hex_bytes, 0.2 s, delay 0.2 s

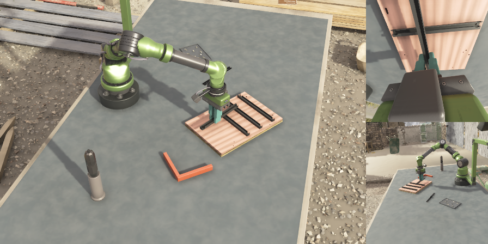R 101 1146 1322, -1 100 0, 68 1 -73, 13. Camera 1203, -1 66 75, 100 2 0

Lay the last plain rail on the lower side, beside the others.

7BF8698097E880A447FFF
